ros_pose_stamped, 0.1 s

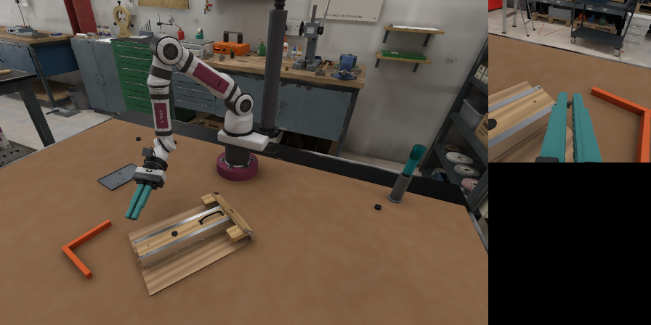R 454 -104 107, 90 21 -37, 23 -97 2, 6. Camera 785 337 599, -78 -30 -55, -39 92 4
pose: {position: {x: 0.4543, y: -0.1039, z: 0.1065}, orientation: {x: -0.823, y: -0.099, z: -0.556, w: 0.058}}
gripper: {position: 0.0061}

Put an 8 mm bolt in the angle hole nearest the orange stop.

pose: {position: {x: 0.4729, y: -0.0799, z: 0.0933}, orientation: {x: -0.800, y: -0.083, z: -0.591, w: 0.062}}
gripper: {position: 0.0036}
